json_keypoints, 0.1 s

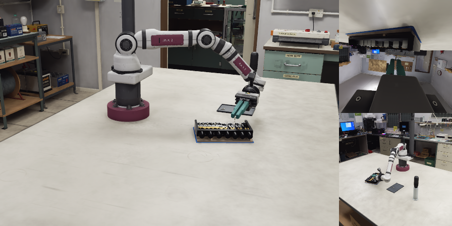R 442 -38 71, -15 -96 -24, 99 -15 0, 6. Camera 661 -1350 532, -32 89 -33, 94 34 1
{"arm": {"points": [459.5, 77.5, 99.3, 428.7, -35.7, 70.7, 454.4, -39.7, 70.7]}}

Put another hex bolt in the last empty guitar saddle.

{"arm": {"points": [455.3, 78.1, 99.4, 427.4, -35.5, 70.7, 447.2, -38.6, 70.7]}}
